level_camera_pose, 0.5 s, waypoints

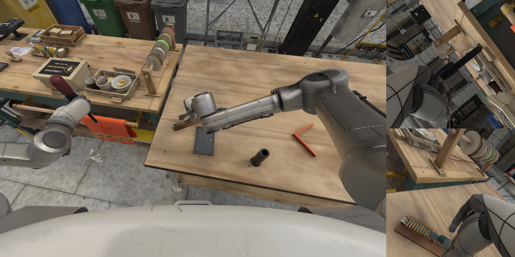R -14 623 454, 0 100 0, -35 0 94, 5, tips 17 35 122, 18 67 124, 7 47 80, -11 44 71. L -451 426 396, -71 9 70, -71 -12 -70, 0, tips 23 -69 112, 22 -45 68, 6 -43 69, -11 -41 63. Base. Head 0 58. Camera 680, 0 85 53, 100 0 0
R497656363500600500465500594005t500500500i500500500m500500500r500500500 L387607349429509570429488430000t500500500i500500500m500500500r500500500 B500500500 E500500

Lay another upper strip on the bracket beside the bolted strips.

R497656363500600500465500594006i500499500 L387606349429509570429488430000t501498498i500500499m500493496r500499498
